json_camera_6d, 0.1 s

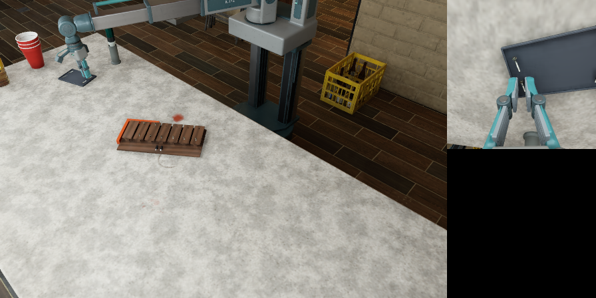R -628 -344 1702, 10 73 67, -80 -34 49, 10. Base. Camera 936, 0 -73 -68
{"arm": {"position": [-0.628, -0.344, 1.702], "rotation": [-0.589, 0.588, -0.554, -0.802, -0.342, 0.490], "gripper": 0.010}, "base": [0.000, 0.000, 0.000]}

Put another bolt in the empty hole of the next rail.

{"arm": {"position": [-0.626, -0.339, 1.708], "rotation": [-0.596, 0.585, -0.550, -0.797, -0.347, 0.495], "gripper": 0.010}, "base": [0.000, 0.000, 0.000]}
